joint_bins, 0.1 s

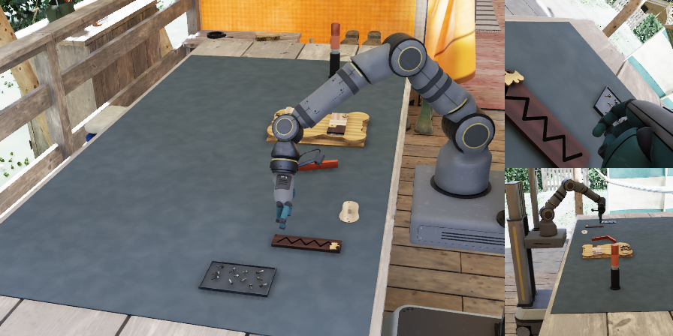R joints -19 35 6 91 43 47 -95, 454 289 44, 0 0 -100, -2 100 0, 32, tips 13 9 91, 13 70 92, 5 37 62. Torso joints 428. Base. Camera 179 1505 831, 25 -85 -46, -97 -26 -4

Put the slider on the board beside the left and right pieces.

127 126 130 136 130 122 125 101 128 128 128 128 128 128 128 128 128 128 128 128 128
